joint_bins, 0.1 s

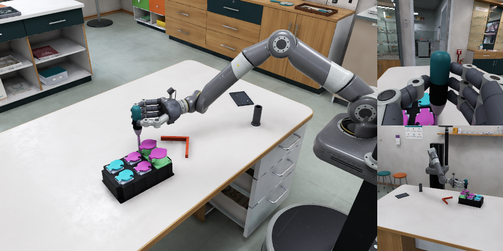R joints -14 57 21 84 103 61 -83, 700 559 229, 31 95 1, 95 -31 0, 29, tips 0 -29 176, 30 24 177, 0 24 178, -30 24 178. Torso joints 680. Base. Camera -129 1197 915, 55 -61 -57, -74 -67 1

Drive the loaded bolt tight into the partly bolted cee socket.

128 128 128 128 128 128 128 24 128 128 128 128 128 128 128 128 128 128 128 128 128 128 128 128
